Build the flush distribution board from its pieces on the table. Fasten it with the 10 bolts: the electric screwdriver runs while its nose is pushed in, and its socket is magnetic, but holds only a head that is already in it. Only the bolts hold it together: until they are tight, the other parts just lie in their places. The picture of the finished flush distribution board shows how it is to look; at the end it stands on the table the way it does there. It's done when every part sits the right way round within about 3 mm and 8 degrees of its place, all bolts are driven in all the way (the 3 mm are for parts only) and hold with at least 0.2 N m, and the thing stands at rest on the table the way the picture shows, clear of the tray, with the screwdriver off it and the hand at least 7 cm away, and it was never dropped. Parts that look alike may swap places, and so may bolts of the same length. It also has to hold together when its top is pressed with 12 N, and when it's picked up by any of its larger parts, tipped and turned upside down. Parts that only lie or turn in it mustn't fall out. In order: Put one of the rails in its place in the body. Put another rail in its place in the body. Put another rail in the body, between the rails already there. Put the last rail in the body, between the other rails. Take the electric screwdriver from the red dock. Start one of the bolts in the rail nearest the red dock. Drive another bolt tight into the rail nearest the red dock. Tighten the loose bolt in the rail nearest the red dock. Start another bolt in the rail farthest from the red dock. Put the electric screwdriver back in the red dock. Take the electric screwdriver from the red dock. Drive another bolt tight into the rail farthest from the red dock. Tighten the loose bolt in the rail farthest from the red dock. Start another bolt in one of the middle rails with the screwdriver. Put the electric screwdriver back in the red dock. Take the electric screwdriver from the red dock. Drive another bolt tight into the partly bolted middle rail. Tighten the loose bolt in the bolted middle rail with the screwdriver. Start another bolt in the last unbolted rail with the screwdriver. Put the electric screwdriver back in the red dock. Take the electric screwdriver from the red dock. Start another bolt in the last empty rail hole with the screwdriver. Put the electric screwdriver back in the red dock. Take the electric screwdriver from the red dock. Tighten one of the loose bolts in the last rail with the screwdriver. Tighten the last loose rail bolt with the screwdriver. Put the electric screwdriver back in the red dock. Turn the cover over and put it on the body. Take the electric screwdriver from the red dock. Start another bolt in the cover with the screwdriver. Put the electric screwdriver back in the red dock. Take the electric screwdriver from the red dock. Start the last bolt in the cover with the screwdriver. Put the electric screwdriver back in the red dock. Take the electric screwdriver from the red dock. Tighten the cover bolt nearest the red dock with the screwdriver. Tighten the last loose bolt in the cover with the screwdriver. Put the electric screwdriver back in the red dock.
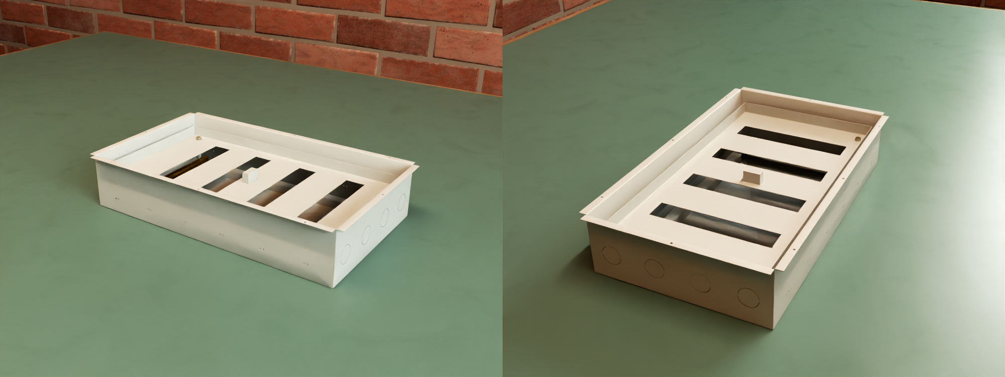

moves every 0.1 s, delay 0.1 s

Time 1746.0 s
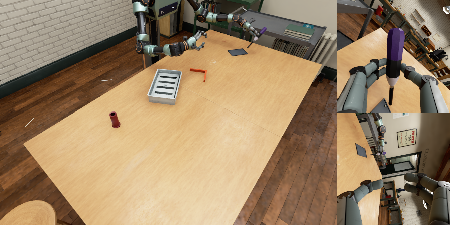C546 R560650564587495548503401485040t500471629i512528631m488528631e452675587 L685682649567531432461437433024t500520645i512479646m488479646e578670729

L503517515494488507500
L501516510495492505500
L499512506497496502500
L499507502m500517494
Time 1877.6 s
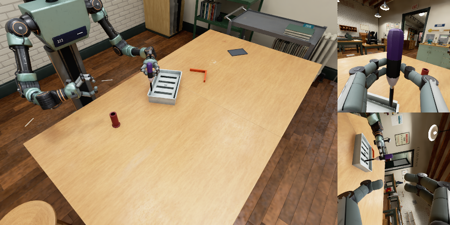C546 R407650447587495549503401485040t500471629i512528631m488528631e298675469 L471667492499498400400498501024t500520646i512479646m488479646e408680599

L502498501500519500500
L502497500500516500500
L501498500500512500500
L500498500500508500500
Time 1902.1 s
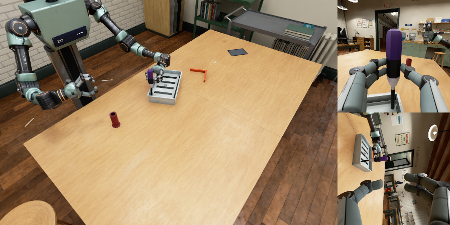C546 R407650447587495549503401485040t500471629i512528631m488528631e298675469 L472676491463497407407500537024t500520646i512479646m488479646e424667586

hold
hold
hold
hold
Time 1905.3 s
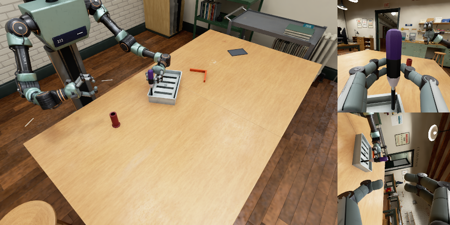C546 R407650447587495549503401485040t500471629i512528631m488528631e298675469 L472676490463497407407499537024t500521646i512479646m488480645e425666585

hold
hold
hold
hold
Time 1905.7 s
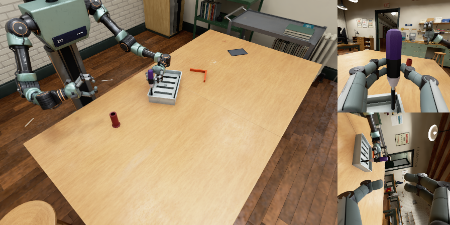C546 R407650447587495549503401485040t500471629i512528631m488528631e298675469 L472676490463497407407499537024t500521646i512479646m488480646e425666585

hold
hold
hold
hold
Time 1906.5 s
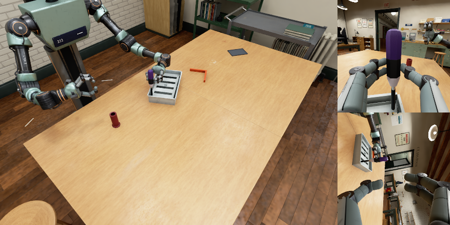C546 R407650447587495549503401485040t500471629i512528631m488528631e298675469 L472676490463497407407499537024t500521646i512479646m488480646e425666585

hold
hold
hold
hold
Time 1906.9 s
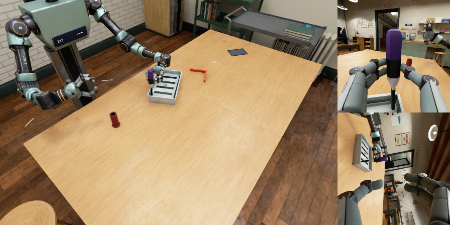C546 R407650447587495549503401485040t500471629i512528631m488528631e298675469 L472676490463497407407499537024t500521646i512479646m488480646e425666585

hold
hold
hold
hold
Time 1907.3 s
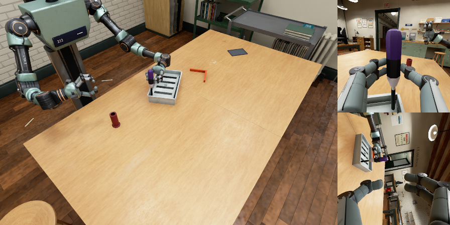C546 R407650447587495549503401485040t500471629i512528631m488528631e298675469 L472676490463497407407499537024t500521646i512479646m488480646e425666585

hold
hold
hold
hold
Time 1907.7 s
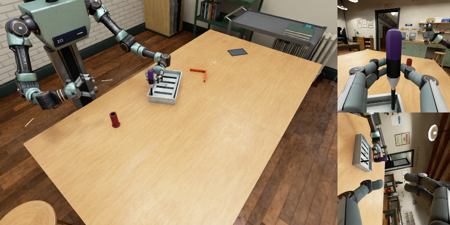C546 R407650447587495549503401485040t500471629i512528631m488528631e298675469 L472676490463497407407499537024t500521646i512479646m488480646e425666585

hold
hold
hold
hold
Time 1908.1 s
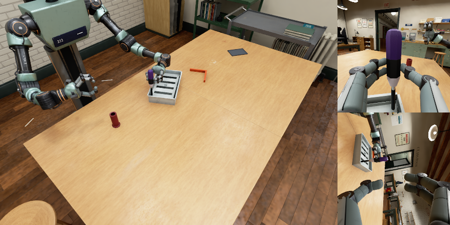C546 R407650447587495549503401485040t500471629i512528631m488528631e298675469 L472676490463497407407499537024t500521646i512479646m488480646e425666585

hold
L499498501
L499498502
L498498502
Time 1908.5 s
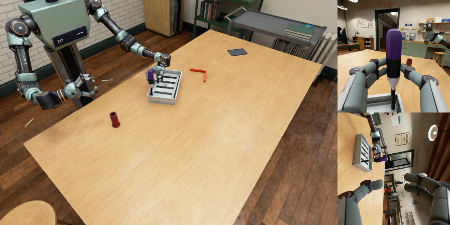C546 R407650447587495549503401485040t500471629i512528631m488528631e298675469 L472676490463497407407499537024t500521646i512479646m488480646e425666585

L498499502
L499499503
L499499503
L498498502
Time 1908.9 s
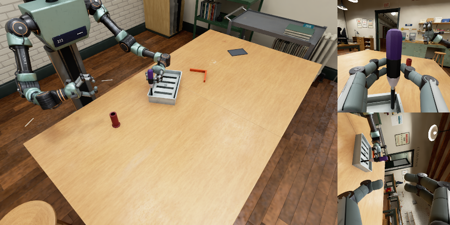C546 R407650447587495549503401485040t500471629i512528631m488528631e298675469 L472677491463497407407500537024t500520646i512479646m488479646e424667586

L498498502
L498498503
hold
L498498502
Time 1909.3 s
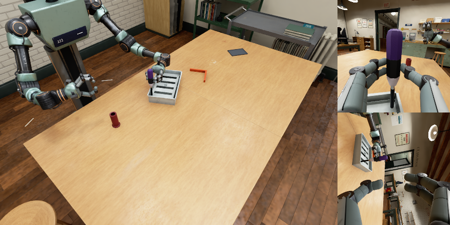C546 R407650447587495549503401485040t500471629i512528631m488528631e298675469 L471677492463497407407500537024t500520646i512479646m488479646e424667587

L498498502m500516495
L499498502
L499498502
hold
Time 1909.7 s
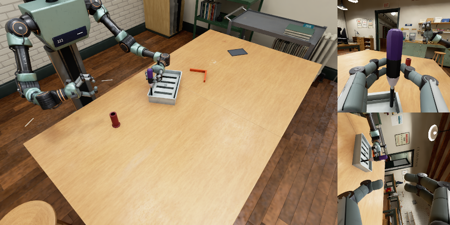C546 R407650447587495549503401485040t500471629i512528631m488528631e298675469 L471677492463497407407500537024t500520646i512479646m488479646e424668587

hold
hold
hold
hold
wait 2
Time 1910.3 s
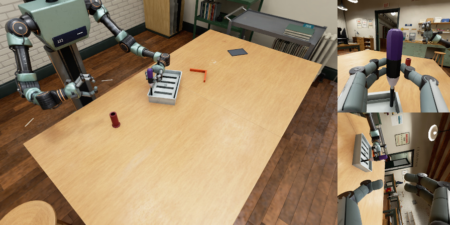C546 R407650447587495549503401485040t500471629i512528631m488528631e298675469 L471677493463497407407500537024t500520646i512479646m488479646e424668587

hold
hold
hold
hold
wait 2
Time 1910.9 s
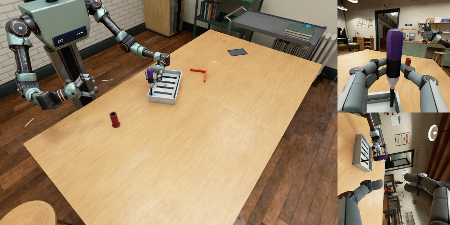C546 R407650447587495549503401485040t500471629i512528631m488528631e298675469 L471677493463497407407500537024t500520646i512479646m488479646e424668587

hold
hold
hold
hold
hold
hold
Lm500516494
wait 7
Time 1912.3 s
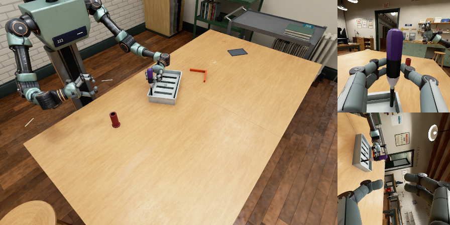C546 R407650447587495549503401485040t500471629i512528631m488528631e298675469 L471677493463497407407500537024t500520646i512479646m488479646e424668587

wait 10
L498498501
L498498502
L498498502
hold
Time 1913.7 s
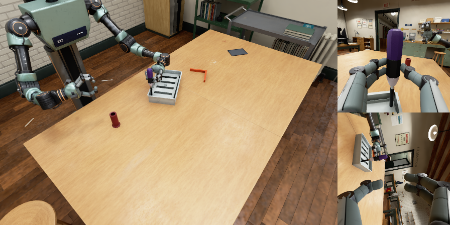C546 R407650447587495549503401485040t500471629i512528631m488528631e298675469 L471677493463497407407500537024t500520646i512479646m488479646e423668588

hold
hold
hold
hold
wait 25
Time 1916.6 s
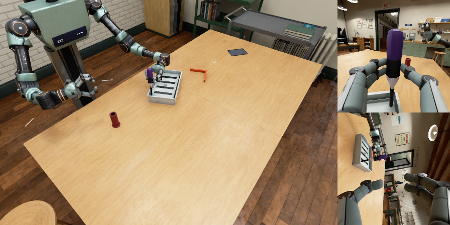C546 R407650447587495549503401485040t500471629i512528631m488528631e298675469 L471677493463497407407500537024t500520646i512479646m488479646e423668588

Lm500517494
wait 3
L499497501
hold
L499496501
L499496501
L499495501
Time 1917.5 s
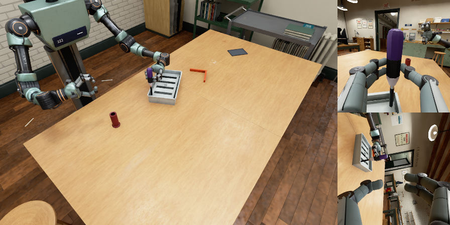C546 R407650447587495549503401485040t500471629i512528631m488528631e298675469 L471676493463497407407500537024t500520646i512479646m488479646e423668588

L499494501
L499492501
L498491500
hold
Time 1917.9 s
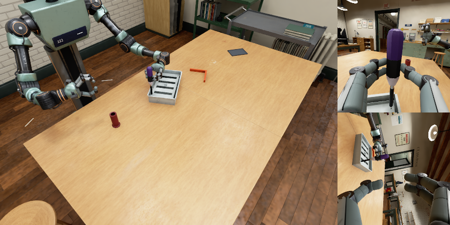C546 R407650447587495549503401485040t500471629i512528631m488528631e298675469 L471674493463497407407500537024t500520646i512479646m488479646e423668588

hold
L499498501500500500500
hold
hold
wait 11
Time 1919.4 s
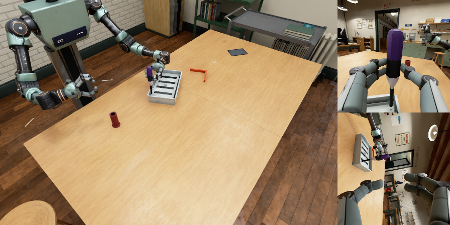C546 R407650447587495549503401485040t500471629i512528631m488528631e298675469 L471673493463497407407500537024t500520646i512479646m488479646e423668588

hold
hold
hold
hold
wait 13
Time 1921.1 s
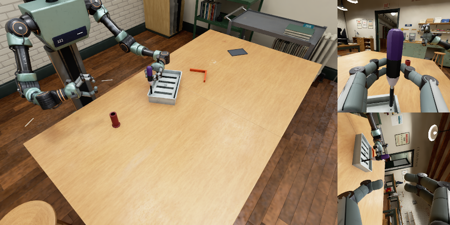C546 R407650447587495549503401485040t500471629i512528631m488528631e298675469 L471673493463497407407500537024t500520646i512479646m488479646e423668588

Lt500478491
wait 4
Li500520492
hold
hold
hold
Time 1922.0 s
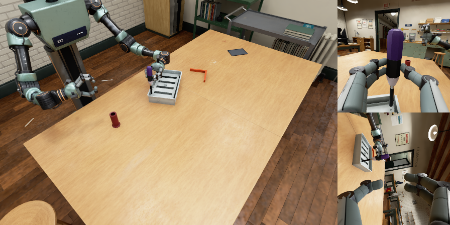C546 R407650447587495549503401485040t500471629i512528631m488528631e298675469 L471673493463497407407500537024t500521646i512479646m488479646e423668588

hold
hold
hold
hold
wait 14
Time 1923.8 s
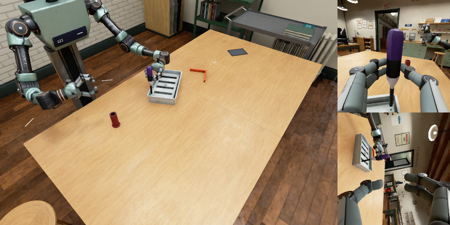C546 R407650447587495549503401485040t500471629i512528631m488528631e298675469 L471673493463497407407500537024t500521646i512479646m488479646e423668588

hold
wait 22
Lm500518493
hold
hold
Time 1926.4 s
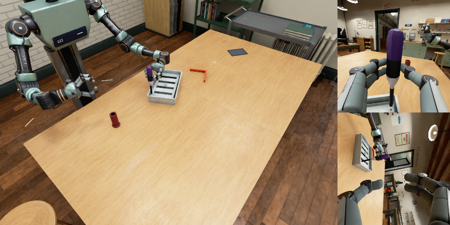C546 R407650447587495549503401485040t500471629i512528631m488528631e298675469 L471673493463497407407500537024t500521646i512479646m488479646e423668588

hold
Lm500517494
hold
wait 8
L500498501500499500500
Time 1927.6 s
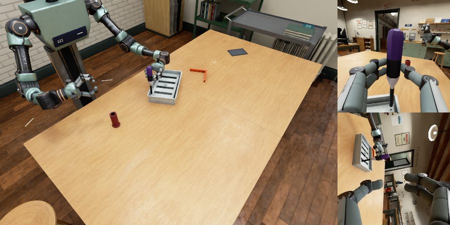C546 R407650447587495549503401485040t500471629i512528631m488528631e298675469 L471673493463497407407500537024t500521646i512479646m488479646e423668588

L503498502500498500500
L508498503500496500500
L515498504500492500500
L520498504500489500500
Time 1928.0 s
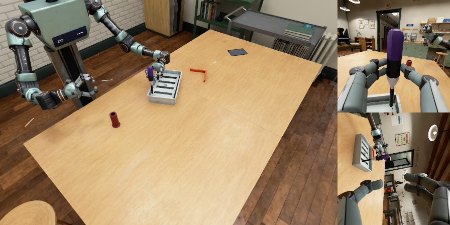C546 R407650447587495549503401485040t500471629i512528631m488528631e298675469 L473673493466498406406500534024t500521646i512479646m488479646e423669589

L523498505499487499500
L524497506499487499500
L525498506500488500500
L526498505500489500500
